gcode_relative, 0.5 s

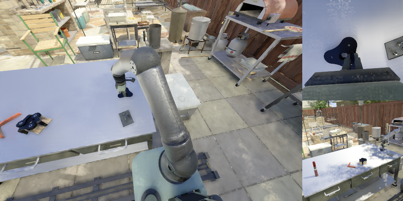R 574 211 52, 0 -1 -100, -99 10 0, 11. Base. Head -13 52. Camera 6 133 651, 60 -14 -78, -23 -97 0

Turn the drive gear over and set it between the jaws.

G91 G1 X0.7 Y0.4 Z8.5 A0.0 B0.0 C0.0 S0.0
